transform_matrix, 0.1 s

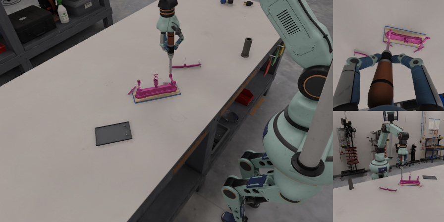R 560 14 229, -4 -2 -100, 83 55 -5, 22, tips 0 -26 145, 14 6 143, -14 7 143. Base. Camera -13 787 836, 42 -55 -73, -80 -60 -1
matrix: -0.552 0.833 -0.041 0.560 0.834 0.552 -0.021 0.014 0.005 -0.046 -0.999 0.229; gripper: 0.022; thumb: 0.000 -0.026 0.145; index: 0.014 0.006 0.143; middle: -0.014 0.007 0.143
base: 0.000 0.000 0.000

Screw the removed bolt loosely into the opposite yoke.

matrix: -0.200 0.979 -0.046 0.561 0.980 0.200 -0.004 0.011 0.005 -0.046 -0.999 0.229; gripper: 0.007; thumb: 0.000 0.004 0.128; index: -0.007 -0.013 0.126; middle: 0.008 -0.012 0.124
